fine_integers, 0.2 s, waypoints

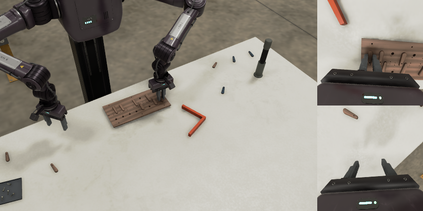R 390 -333 94, 0 0 -100, -77 -64 0, 68. L 421 166 32, 1 -1 -100, -5 -100 0, 13. Base. Camera 1348 -391 1148, -58 34 -74, 51 86 0
38958,-33345,9368,28472,-13254,-54,6800,42120,16611,3201,31355,-859,85,1320,0,0,0

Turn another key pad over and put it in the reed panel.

38945,-33352,9370,28459,-13246,-77,6800,42104,16599,2986,31364,-758,72,10,0,0,0
